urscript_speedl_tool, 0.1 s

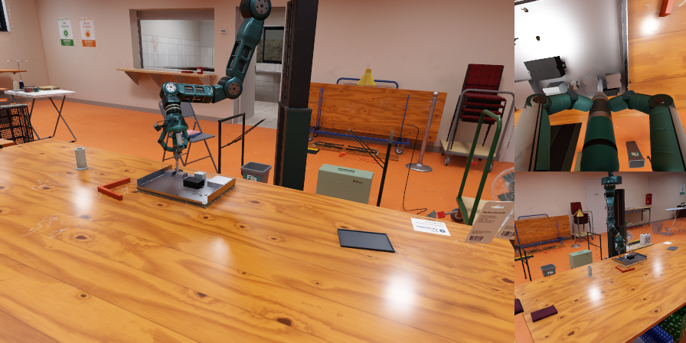R -308 378 1244, 1 100 1, -47 -1 88, 24, tips 0 -21 134, 18 10 134, -17 10 133. Base. Camera 494, 2 34 94, 100 -5 0

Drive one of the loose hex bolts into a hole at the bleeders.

speedl(in_tool([0.004, -0.002, 0.004, 0.00, 0.00, 0.00]), a=5)
rq_move(239)
set_thumb([0.000, 0.000, 0.000])
set_index([0.000, 0.000, 0.000])
set_middle([0.000, 0.000, 0.000])
set_base([0.000, 0.000, 0.00])
